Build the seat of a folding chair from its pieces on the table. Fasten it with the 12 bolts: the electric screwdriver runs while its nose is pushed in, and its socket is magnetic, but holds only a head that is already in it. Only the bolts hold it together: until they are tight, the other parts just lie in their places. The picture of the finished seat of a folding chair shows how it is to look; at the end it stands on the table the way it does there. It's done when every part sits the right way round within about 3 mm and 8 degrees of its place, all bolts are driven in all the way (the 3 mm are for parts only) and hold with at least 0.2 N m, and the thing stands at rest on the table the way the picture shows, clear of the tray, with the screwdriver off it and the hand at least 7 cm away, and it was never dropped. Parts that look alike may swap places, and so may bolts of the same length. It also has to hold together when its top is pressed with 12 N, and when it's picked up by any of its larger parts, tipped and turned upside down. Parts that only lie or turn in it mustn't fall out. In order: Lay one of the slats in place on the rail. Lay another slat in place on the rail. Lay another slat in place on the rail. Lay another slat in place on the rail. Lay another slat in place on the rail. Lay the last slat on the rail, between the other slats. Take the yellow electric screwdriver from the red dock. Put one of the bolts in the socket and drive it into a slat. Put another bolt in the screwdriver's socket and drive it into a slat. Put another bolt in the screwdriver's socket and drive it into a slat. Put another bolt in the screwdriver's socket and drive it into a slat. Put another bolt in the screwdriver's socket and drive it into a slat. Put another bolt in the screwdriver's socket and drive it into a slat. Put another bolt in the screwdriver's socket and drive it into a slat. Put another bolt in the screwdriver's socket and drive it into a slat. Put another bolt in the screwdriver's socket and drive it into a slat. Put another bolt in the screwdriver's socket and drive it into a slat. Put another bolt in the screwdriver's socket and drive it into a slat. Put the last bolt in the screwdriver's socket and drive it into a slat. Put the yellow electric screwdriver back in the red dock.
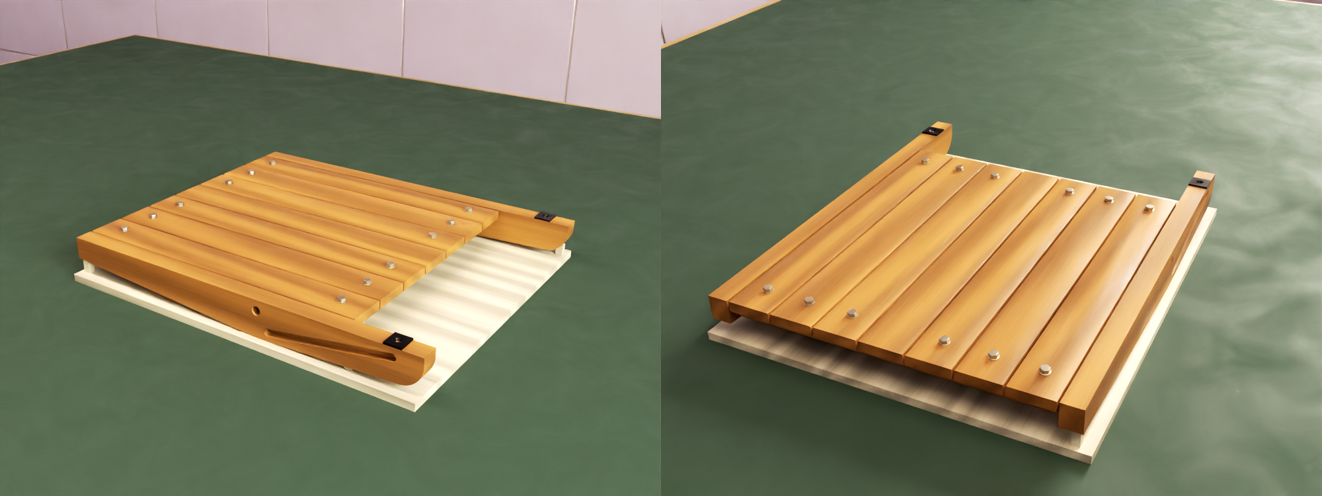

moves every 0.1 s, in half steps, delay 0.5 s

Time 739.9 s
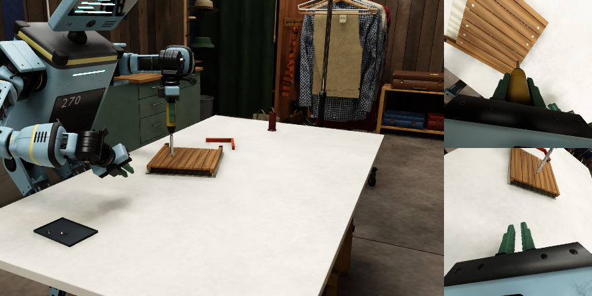C517 R426619569531569566582445519014e332578539 L457588633500600499523499403034e462544709

R465512414459458495500
R465514414461456496500
R463514413461456499503
R461514411463454503500
R464512411464454505496e502484494
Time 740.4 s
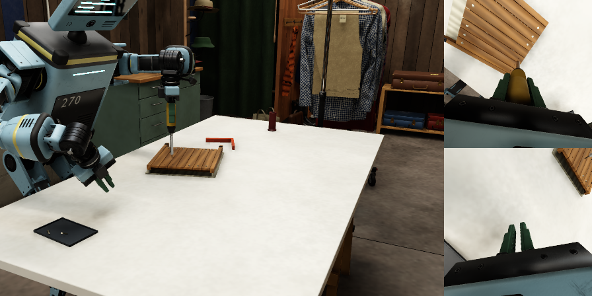C517 R417623548521587546562453562011e330571537 L457588633500600499523499403034e462544709

R468508419467458508500
R470504430473462510500
R477502450481472506500
R484504471488482503500
R492502487493490502500
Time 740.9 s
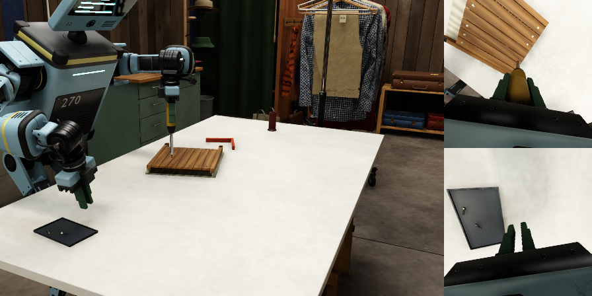C517 R407626523508598518528480594014e329568536 L457588633500600499523499403034e462544709

hold
hold
hold
hold
hold
